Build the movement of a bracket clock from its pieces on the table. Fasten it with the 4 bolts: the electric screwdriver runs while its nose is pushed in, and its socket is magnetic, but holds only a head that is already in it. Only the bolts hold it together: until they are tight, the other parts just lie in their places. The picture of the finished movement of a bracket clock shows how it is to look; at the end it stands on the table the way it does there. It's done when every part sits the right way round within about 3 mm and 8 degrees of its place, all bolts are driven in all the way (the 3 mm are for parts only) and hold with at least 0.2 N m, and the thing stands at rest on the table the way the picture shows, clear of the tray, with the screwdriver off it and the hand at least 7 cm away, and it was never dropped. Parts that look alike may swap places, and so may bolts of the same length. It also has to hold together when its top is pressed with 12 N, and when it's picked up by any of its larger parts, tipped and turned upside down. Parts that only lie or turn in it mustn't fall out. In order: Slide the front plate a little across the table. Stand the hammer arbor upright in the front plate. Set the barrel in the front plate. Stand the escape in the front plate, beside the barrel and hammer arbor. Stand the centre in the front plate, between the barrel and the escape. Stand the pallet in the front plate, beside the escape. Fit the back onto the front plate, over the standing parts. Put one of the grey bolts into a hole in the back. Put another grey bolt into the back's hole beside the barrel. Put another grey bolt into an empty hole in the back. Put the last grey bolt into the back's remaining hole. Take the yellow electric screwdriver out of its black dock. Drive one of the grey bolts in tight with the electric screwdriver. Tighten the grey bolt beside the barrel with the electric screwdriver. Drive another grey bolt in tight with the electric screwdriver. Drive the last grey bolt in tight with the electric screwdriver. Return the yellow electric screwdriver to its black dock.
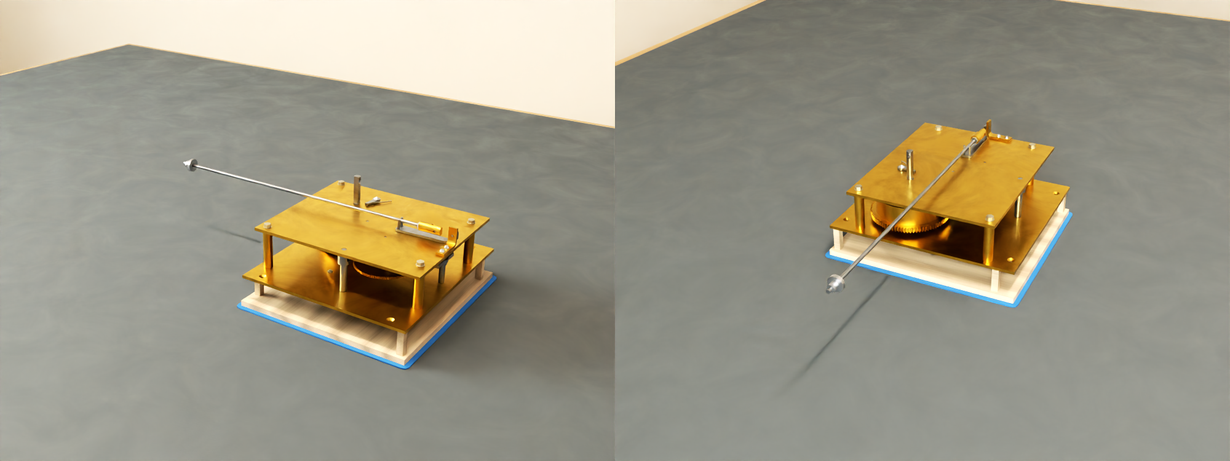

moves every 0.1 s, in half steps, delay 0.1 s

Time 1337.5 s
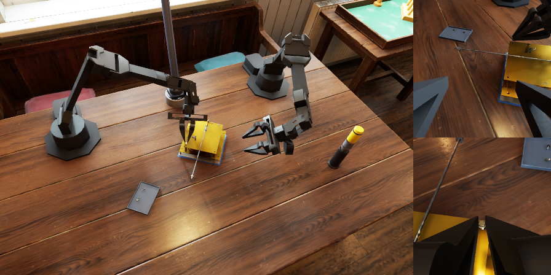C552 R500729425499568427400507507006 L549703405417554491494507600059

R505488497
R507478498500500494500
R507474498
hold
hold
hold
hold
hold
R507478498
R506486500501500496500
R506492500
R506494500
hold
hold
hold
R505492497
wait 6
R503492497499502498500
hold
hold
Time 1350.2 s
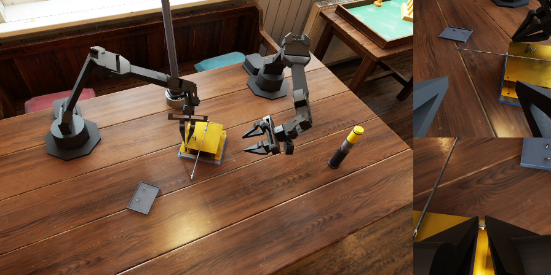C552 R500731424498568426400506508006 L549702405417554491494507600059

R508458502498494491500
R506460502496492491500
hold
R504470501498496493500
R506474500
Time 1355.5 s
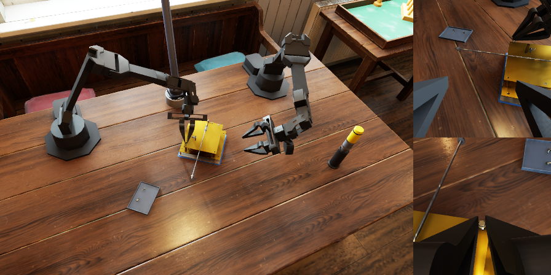C552 R500729424500566425400506505006 L549702405417554491494507600059

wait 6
R505482497
R505488495499500498500
R505490495
hold
R505486497
R506480500499500496500
R506478500500500494500
hold
hold
hold
hold
hold
R506482500501500496500
R504492499
R502498499501500498500
hold
hold
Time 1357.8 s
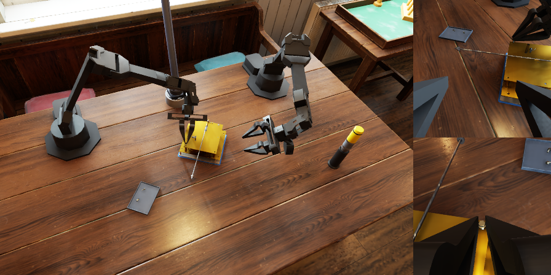C552 R500730424500566425400505505006 L549702405417554491494508600059

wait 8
R503496497
R505498497
R505500497
hold
hold
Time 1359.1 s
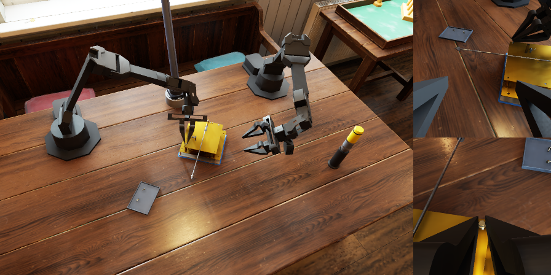C552 R500731424500566425400505505006 L549702405417554491494508600059

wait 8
R503498497500500500500
hold
hold
hold
hold
hold
hold
hold
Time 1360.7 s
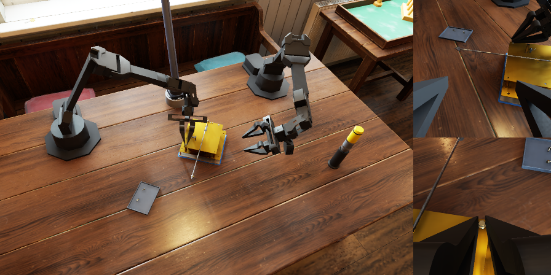C552 R500731424499566425400504505006 L549702405417554491494508600059

hold
hold
hold
hold
hold
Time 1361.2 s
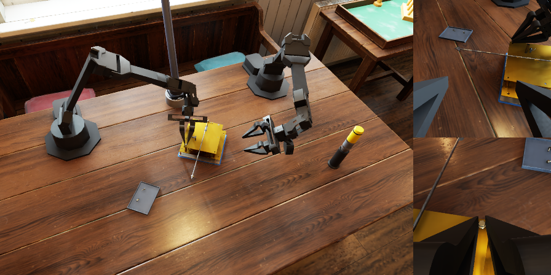C552 R500731424499566425400504505006 L549702405417554491494508600059

hold
hold
hold
hold
R504492499
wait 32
R504492499499500498509
hold
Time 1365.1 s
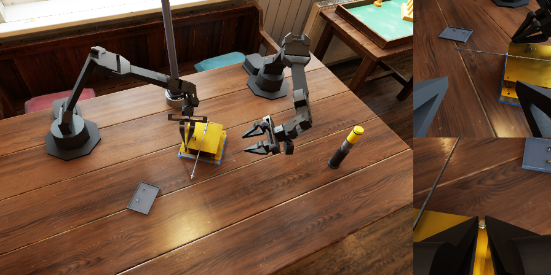C552 R500731424499566425400504505006 L549702405417554491494508600059

hold
hold
hold
hold
hold
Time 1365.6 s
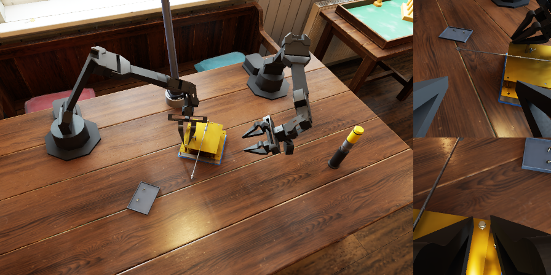C552 R500731424499566425400504505015 L549702405417554491494508600059

hold
hold
hold
hold
hold
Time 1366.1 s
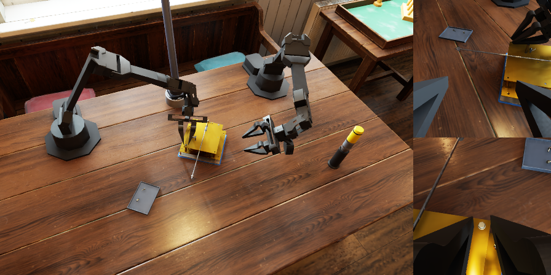C552 R500731424499566425400504505015 L549702405417554491494508600059

hold
hold
hold
hold
hold
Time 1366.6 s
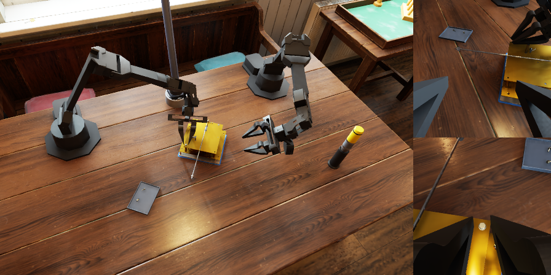C552 R500731424499566425400504505015 L549702405417554491494508600059

hold
hold
hold
hold
hold
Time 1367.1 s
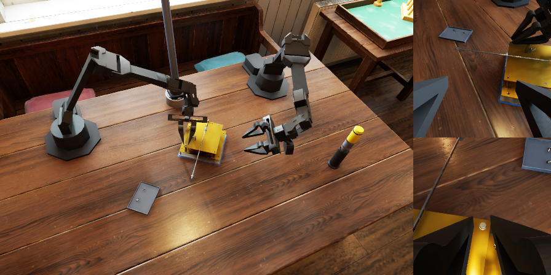C552 R500731424499566425400504505015 L549702405417554491494508600059

hold
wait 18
R504472507501500496500 L497480510496500499500
R507438519502500492500 L495486526498500491500
R503410518506502493500 L494498542502502486500
R496388501512508495500 L494500550503502482500
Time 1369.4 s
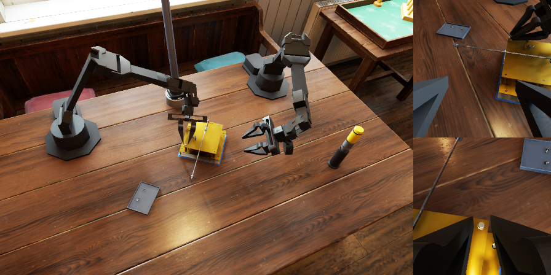C552 R499730425498566425400503505015 L550705407418557492494505600059

R480402467522514502503 L494500550503502482500
R463446427532524511500 L498502545502502484500
R448484398540530513500 L498492535499502489500
R441506385546534513496 L498482522
R436510388550534508500 L499474510494500498500
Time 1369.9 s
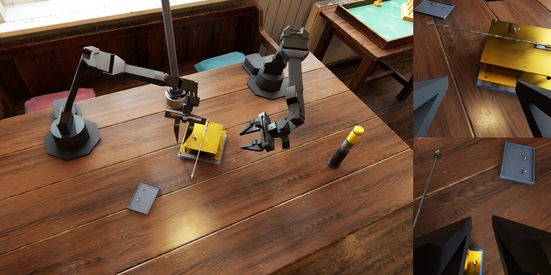C552 R493723416483577438402491516018 L549712416425566498496499600059

R435510394553532505500 L499474502494500500500
R431508399557532498500 L500474500
R429506405559534492500
R428500411559536484500
R430494418556536479500
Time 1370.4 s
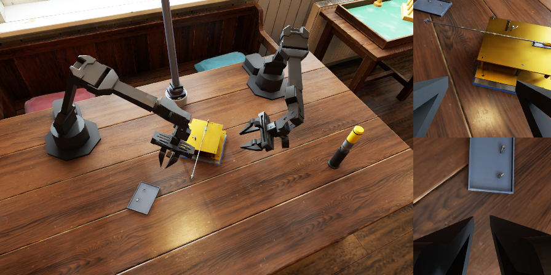C552 R481729397468591473407476529014 L549712416425566498496499600059

R433486423552536469500
R437480428548536464500
R442474427544536456500
R444470426538536453500
R447466424534538447500
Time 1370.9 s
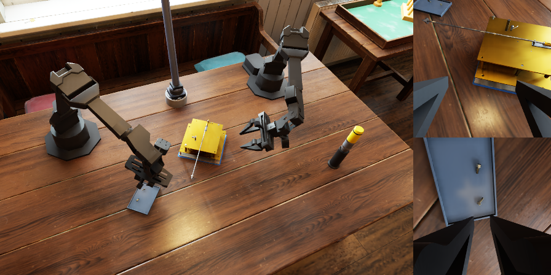C552 R465731380484597519412477543014 L549712416425566498496499600059

R448462421526538445500
R457478432521536448500
R473506451515532456500
R490530476509524469500
R506540500
